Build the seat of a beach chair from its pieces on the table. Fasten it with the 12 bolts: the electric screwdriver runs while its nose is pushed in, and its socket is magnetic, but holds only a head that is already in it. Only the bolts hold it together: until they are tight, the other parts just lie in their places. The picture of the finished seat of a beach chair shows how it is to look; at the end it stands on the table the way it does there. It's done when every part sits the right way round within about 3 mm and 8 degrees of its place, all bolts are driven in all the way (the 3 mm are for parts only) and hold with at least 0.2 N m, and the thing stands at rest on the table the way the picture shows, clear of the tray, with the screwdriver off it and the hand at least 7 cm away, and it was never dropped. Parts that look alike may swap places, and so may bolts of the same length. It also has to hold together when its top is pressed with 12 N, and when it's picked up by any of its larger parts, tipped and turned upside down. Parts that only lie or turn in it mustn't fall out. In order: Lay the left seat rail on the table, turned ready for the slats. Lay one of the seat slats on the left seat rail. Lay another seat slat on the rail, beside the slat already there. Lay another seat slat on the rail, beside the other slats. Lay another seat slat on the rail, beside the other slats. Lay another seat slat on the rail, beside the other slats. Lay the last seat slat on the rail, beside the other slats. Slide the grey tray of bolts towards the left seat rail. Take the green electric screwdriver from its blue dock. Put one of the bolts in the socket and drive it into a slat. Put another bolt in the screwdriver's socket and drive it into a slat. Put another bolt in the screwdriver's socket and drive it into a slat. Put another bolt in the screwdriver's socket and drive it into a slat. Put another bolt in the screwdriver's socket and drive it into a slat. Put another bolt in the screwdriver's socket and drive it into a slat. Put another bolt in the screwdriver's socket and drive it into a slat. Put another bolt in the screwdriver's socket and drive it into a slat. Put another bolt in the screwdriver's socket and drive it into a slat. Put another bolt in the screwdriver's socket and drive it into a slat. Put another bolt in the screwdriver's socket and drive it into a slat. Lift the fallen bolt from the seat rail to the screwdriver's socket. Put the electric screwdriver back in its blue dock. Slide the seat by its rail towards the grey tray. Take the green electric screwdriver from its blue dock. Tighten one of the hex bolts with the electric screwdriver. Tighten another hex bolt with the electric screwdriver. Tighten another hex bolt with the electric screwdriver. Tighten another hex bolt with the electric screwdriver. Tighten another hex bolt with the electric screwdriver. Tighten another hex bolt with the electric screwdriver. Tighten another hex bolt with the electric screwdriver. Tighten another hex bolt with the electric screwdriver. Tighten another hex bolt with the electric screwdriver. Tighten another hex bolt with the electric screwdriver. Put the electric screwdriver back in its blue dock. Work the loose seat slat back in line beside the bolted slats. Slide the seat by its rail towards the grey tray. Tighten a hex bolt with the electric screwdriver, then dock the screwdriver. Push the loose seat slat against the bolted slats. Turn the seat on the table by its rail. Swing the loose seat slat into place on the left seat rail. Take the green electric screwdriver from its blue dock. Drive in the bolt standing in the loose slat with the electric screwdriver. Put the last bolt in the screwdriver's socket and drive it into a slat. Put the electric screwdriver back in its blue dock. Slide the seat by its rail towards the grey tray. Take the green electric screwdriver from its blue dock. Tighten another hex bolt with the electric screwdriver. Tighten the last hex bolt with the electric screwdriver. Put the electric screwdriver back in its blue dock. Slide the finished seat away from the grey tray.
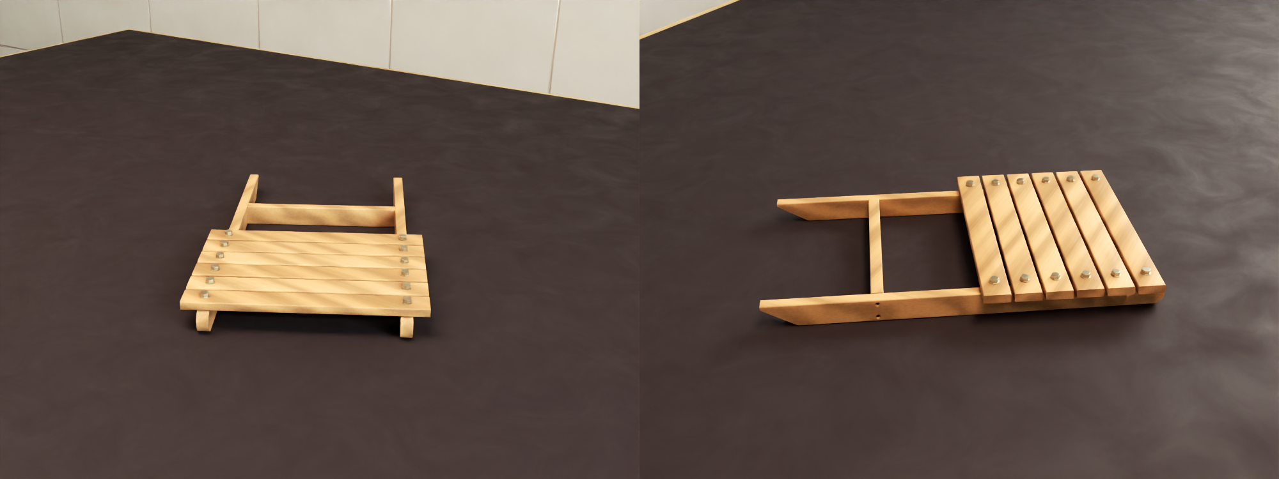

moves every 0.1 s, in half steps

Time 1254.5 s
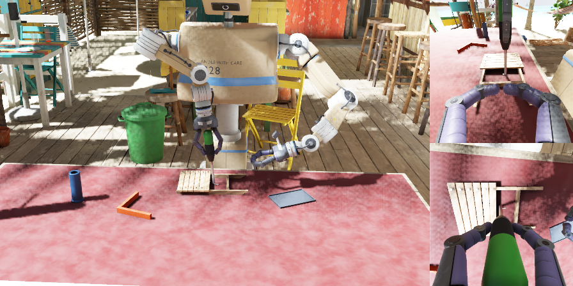C522 R497676656514599495599486495028t500478645i500523646e444574659 L536685651406534501501500600004t500511630i500490630e630636694

hold
R498494501
hold
hold
R499496503
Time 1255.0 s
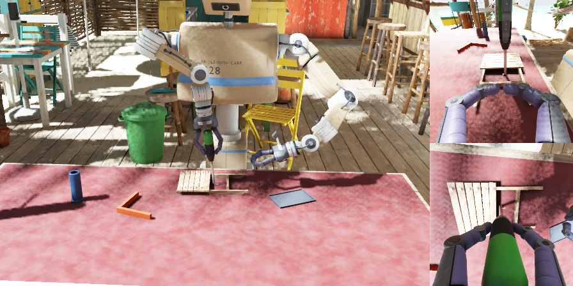C522 R497675656514599495599486495028t500478645i500523646e444574659 L536685651406534501501500600004t500511630i500490630e630636694

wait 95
Ri500461479
hold
hold
hold
hold
hold
hold
hold
hold
hold
hold
hold
hold
hold
hold
hold
hold
hold
hold
hold
hold
hold
hold
hold
hold
hold
hold
hold
R497494502 L499498503499500498500
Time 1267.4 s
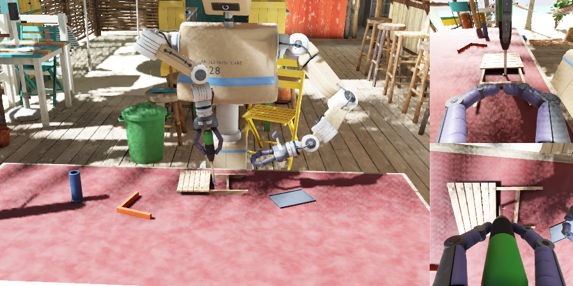C522 R497676656514599495599486495028t500478645i500523646e444574659 L536685651406534501501500600004t500511630i500490630e630636694

R496476505 L502498499498502489500
R494450506 L503500494498502476500
R491430501499500498500e480448514 L506500490495504459500
R488422491501500497500 L507500489491504445500
R489418481500500493500 L507500489490506434500
